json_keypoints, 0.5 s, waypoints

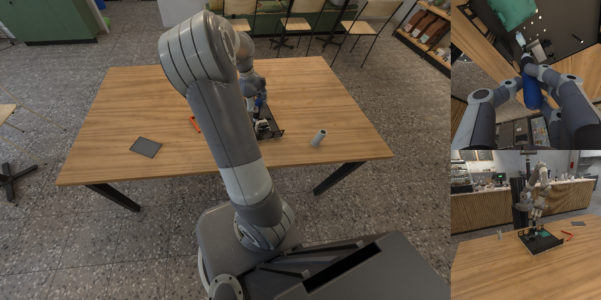R 522 -239 208, -15 -32 -94, 73 -67 11, 25, tips 0 -16 174, 30 5 173, 0 32 180, -30 9 175. Base. Head -22 57. Camera 5 131 781, 51 -20 -84, -37 -93 0
{"arm": {"points": [540.5, -200.5, 320.3, 505.9, -223.8, 205.6, 538.9, -254.1, 210.6], "thumb": [0.0, -16.1, 174.3], "index": [30.3, 5.3, 172.9], "middle": [0.0, 32.2, 179.9], "ring": [-30.3, 9.3, 175.3]}, "base": [0.0, 0.0, 0.000], "head": [-0.383, 0.993]}

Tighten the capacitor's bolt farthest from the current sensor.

{"arm": {"points": [540.5, -200.6, 317.8, 510.9, -228.6, 203.9, 533.1, -249.1, 207.2], "thumb": [0.0, 2.2, 166.1], "index": [30.3, 5.2, 173.0], "middle": [0.0, -1.7, 167.9], "ring": [-30.3, 9.9, 175.8]}, "head": [-0.382, 0.994]}
